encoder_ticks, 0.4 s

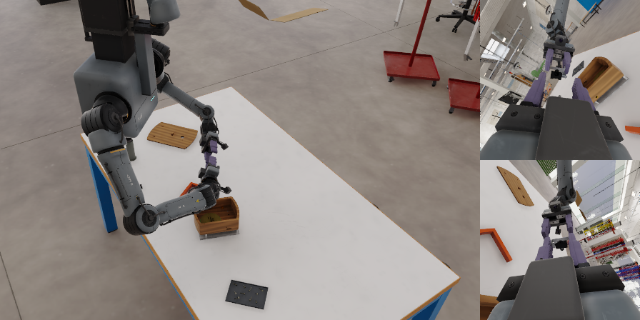R joints 30 31 -72 95 -33 27 -44, 305 99 1008, -22 97 -10, 35 17 92, 34. L joints -26 38 -6 101 -53 40 -65, 292 159 993, 31 -95 4, -36 -16 -92, 54. Torso joints 569. Base. Camera 693 -1348 2277, -14 76 -64, 98 20 3
2385,2405,1234,3130,1672,2357,1551,34,1754,2483,1980,3200,1449,2502,1311,54,569,0,0,2048

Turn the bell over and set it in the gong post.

2388,2404,1233,3128,1670,2357,1551,24,1760,2475,1974,3205,1452,2490,1315,50,569,0,0,2048
